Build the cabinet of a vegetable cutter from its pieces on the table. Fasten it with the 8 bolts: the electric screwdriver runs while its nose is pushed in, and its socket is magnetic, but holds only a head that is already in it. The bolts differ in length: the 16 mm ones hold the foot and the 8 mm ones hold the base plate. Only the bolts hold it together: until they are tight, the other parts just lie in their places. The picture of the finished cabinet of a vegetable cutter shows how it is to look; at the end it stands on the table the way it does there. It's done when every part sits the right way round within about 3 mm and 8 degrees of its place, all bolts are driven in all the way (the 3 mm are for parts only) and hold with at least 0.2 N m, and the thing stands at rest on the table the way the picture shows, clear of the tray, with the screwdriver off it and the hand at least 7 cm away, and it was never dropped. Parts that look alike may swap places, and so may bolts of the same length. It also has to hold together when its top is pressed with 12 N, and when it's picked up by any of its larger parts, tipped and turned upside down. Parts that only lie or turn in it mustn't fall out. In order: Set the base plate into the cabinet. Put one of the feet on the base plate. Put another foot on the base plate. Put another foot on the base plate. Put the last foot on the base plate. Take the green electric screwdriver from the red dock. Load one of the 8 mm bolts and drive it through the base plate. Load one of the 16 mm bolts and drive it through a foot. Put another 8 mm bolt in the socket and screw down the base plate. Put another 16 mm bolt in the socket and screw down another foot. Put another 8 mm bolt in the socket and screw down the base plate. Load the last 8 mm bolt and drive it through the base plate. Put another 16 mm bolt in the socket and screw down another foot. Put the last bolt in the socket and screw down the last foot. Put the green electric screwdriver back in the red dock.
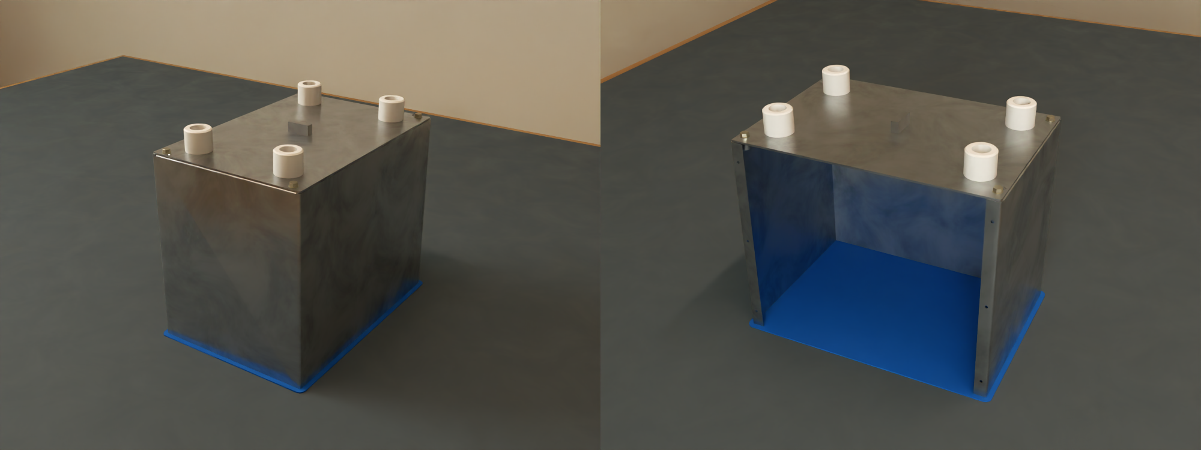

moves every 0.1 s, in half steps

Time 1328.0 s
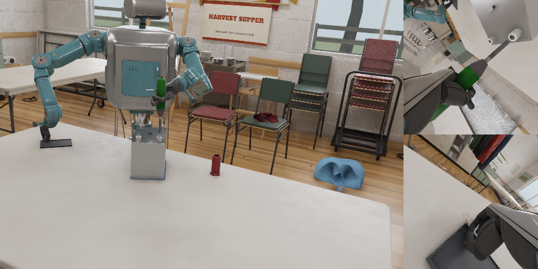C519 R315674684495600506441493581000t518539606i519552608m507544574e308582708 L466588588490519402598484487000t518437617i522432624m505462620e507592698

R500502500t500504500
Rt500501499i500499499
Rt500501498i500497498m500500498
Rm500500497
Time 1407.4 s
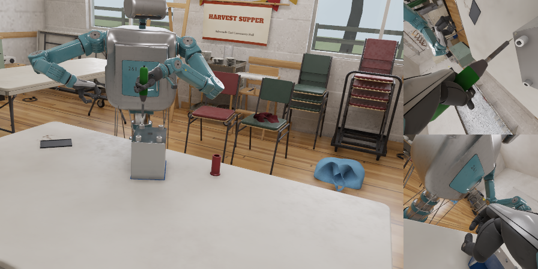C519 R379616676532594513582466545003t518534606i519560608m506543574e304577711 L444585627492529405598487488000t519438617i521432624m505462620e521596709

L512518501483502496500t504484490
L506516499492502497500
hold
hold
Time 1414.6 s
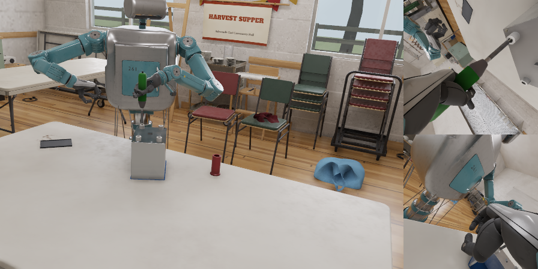C519 R379616676532594513582466545003t518534606i519560608m506543574e304577711 L442591625491520402598484488000t518438617i521432624m505462620e521599711

L500500500
hold
hold
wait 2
L502500502
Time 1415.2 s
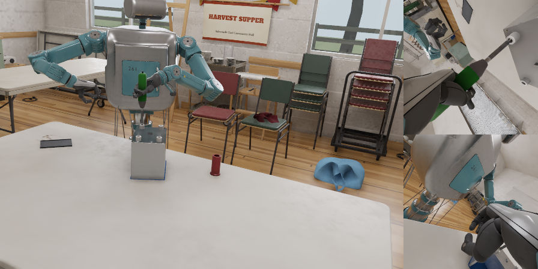C519 R379616676532594513582466545003t518534606i519560608m506543574e304577711 L442591625491520403598484488000t518438617i521432624m505462620e521599711

hold
L500498502
L498498500
hold
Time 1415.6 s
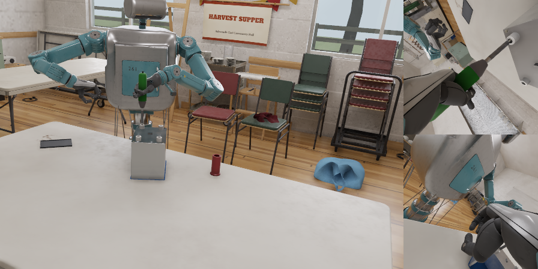C519 R379616676532594513582466545003t518534606i519560608m506543574e304577711 L442591625491520403598484488000t518438617i521432624m505462620e521599712

hold
L500500498
hold
L502498500
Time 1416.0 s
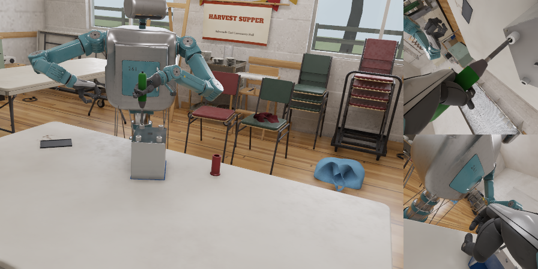C519 R379616676532594513582466545003t518534606i519560608m506543574e304577711 L442591625491520402598484488000t518438617i521432624m505462620e521599711

L502498502
hold
L498498504
hold
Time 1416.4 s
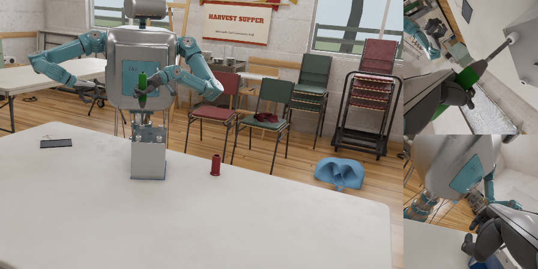C519 R379616676532594513582466545003t518534606i519560608m506543574e304577711 L443591625491520402598484488000t518438617i521432624m505462620e521599712

L498500500
L500500498
hold
Lm501505497
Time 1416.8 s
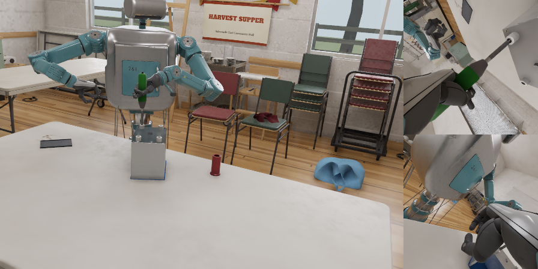C519 R379616676532594513582466545003t518534606i519560608m506543574e304577711 L442591625491520402598484488000t518438617i521432624m505462620e521599712

hold
hold
L500498500m500503499
Lm500502499
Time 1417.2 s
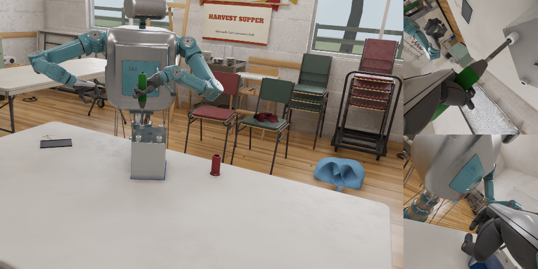C519 R379616676532594513582466545003t518534606i519560608m506543574e304577711 L442591625491520402598484488000t518438617i521432624m505462620e521599712

hold
Lm501505497e538446482
hold
hold
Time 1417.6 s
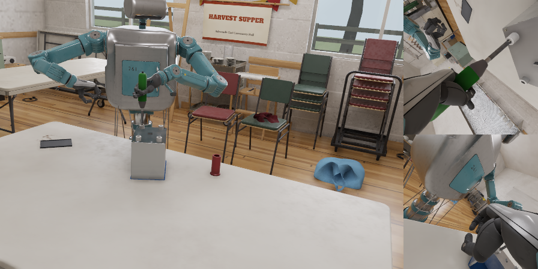C519 R380616676532594513582466545003t518534606i519560608m506543574e304577711 L443591625491520402598484488000t518438617i521432624m505462620e525593709

Lm500503498
Lm500502499
Lm500503498
Lm501505497
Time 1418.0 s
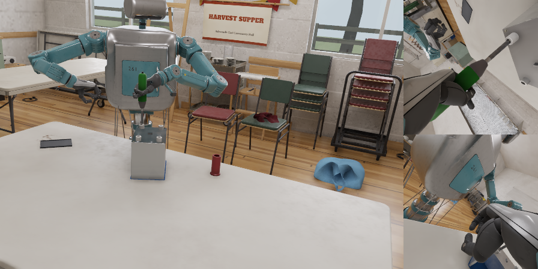C519 R379616676532594513582466545003t518534606i519560608m506543574e304577711 L442591625491520402598484488000t518438617i521432624m505462620e525593709

hold
hold
Lm500503499
Lm500502499
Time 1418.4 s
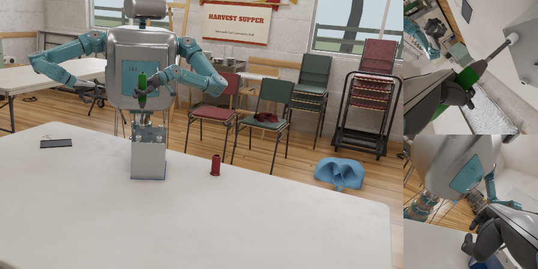C519 R379616676532594513582466545003t518534606i519560608m506543574e304577711 L443591625491520402598484488000t518438617i521432624m505462620e525593709

Lm500503498
Lm501505497
hold
hold
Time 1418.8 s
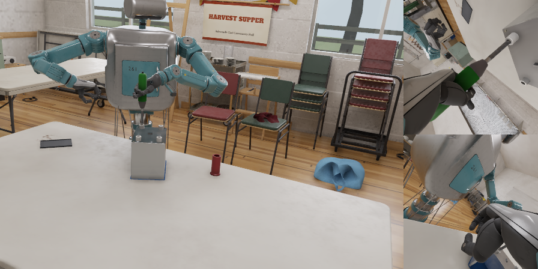C519 R379616676532594513582466545003t518534606i519560608m506543574e304577711 L443591625491520402598484488000t518438617i521432624m505462620e525593709

Lm500503498
Lm500502499
Lm500503498
Lm501505497
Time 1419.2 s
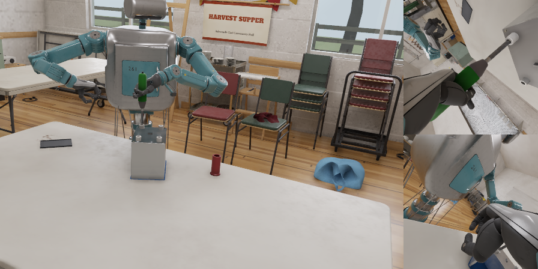C519 R379616676532594513582466545003t518534606i519560608m506543574e304577711 L443591625491520402598484488000t518438617i521432624m505461620e525593709

hold
hold
Lm500503499
L500500500m500502499
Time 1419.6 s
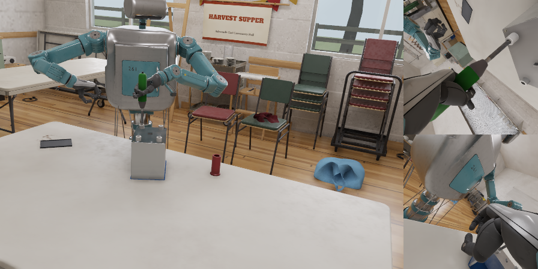C519 R379616676532594513582466545003t518534606i519560608m506543574e304577711 L443591625491520402598484488000t518438617i521432624m505462620e525593709

hold
Lm501505497
hold
hold
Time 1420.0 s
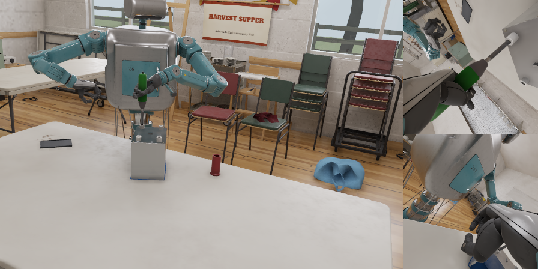C519 R379616676532594513582466545003t518534606i519560608m506543574e304577711 L443591625491520402598484488000t518438617i521432624m505462620e525593709

L500500502m500503498
Lm500502499
hold
Lm501505497
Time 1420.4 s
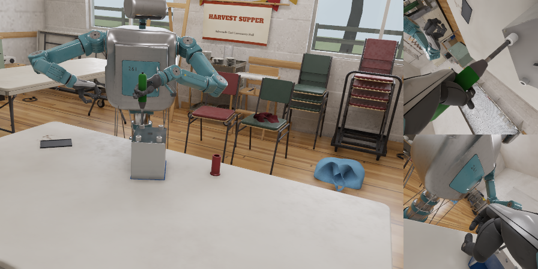C519 R379616676532594513582466545003t518534606i519560608m506543574e304577711 L443591625491520402598484488000t518438617i521432624m505461620e525593710

L498500502
L498500500
Lm500503499
Lm500502499
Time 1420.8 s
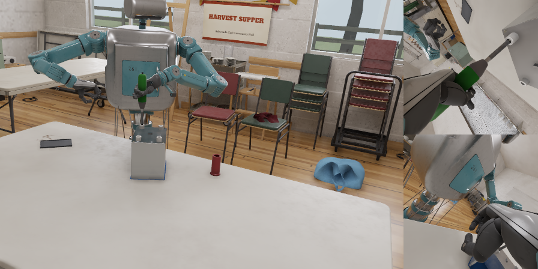C519 R379616676532594513582466545003t518534606i519560608m506543574e304577711 L442592625491520402598484488000t518438617i521432624m505462620e525593709

L502500500m500503498
Lm501505496
hold
L500500502m500504498
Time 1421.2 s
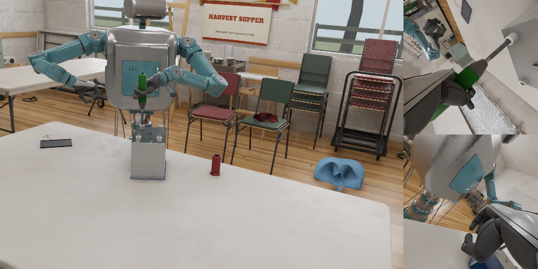C519 R379616676532594513582466545003t518534606i519560608m506543574e304577711 L443592625491520402598484488000t518438617i521432624m505462619e525593710

Lm500502500
L498498502
L498498502m500505497
L498500500
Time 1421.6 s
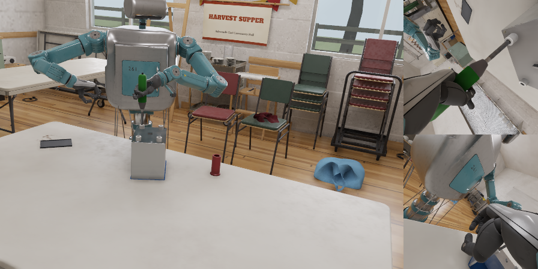C519 R379616676532594513582466545003t518534606i519560608m506543574e304577711 L442592625491520402598484488000t518438617i521432624m505462620e525593710

hold
hold
L502498500
hold
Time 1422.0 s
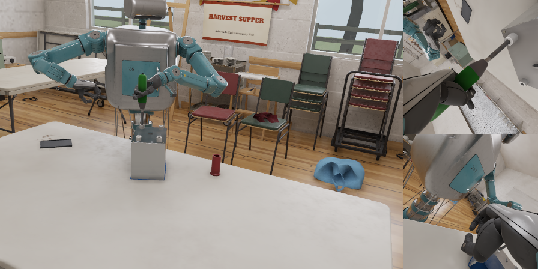C519 R379616676532594513582466545003t518534606i519560608m506543574e304577711 L442592625491520402598484488000t518438617i521432624m505462620e525593710

hold
L500500500
hold
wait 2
Le519466490
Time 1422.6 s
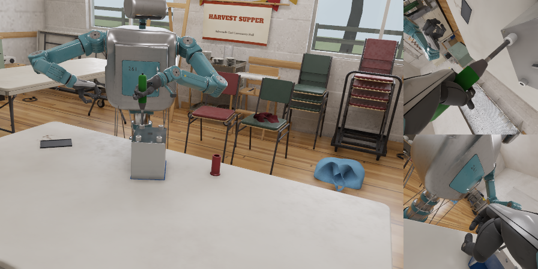C519 R379616676532594513582466545003t518534606i519560608m506543574e304577711 L442593625491520402598484488000t518438617i521432624m505462620e525593710

hold
hold
hold
hold
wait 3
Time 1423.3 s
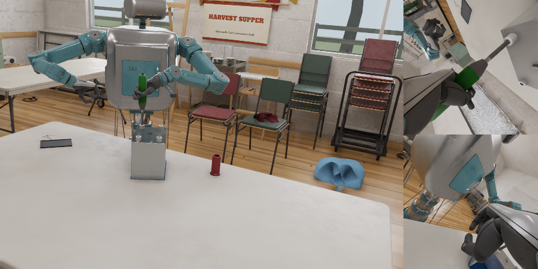C519 R379616676532594513582466545003t518534606i519560608m506543574e304577711 L443593625491520402598484488000t518438617i521432624m505462620e527589708

hold
hold
L500500502
hold
L500500500
L500500500
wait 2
L500500502
hold
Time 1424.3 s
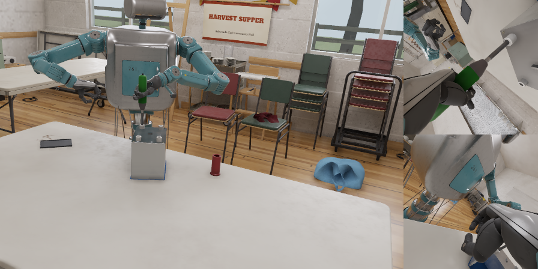C519 R379616676532594513582466545003t518534606i519560608m506543574e304577711 L443593625491520402598484488000t518438617i521432624m505462620e527589709

L498500502
L498498500
L498500498
L500500498
